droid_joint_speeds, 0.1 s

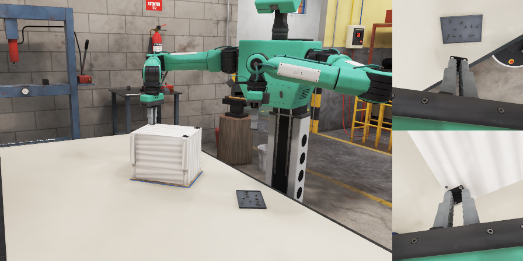R joints 82 66 -89 113 -96 86 -51, 520 -356 217, 0 0 -100, 99 13 0, 14. L joints 83 43 -78 111 87 -98 2, 541 175 287, 1 0 -100, -91 -42 0, 5. Torso joints 677. Base. Camera 1601 790 559, -75 -62 -24, -64 77 2

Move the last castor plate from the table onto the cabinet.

[0.03, 0.01, 0.02, 0.00, 0.03, 0.04, -0.01, 0.81, 0.00, 0.00, 0.00, 0.00, 0.00, 0.00, 0.00, 1.00, 0.000, 0.000, 0.000, 0.00]
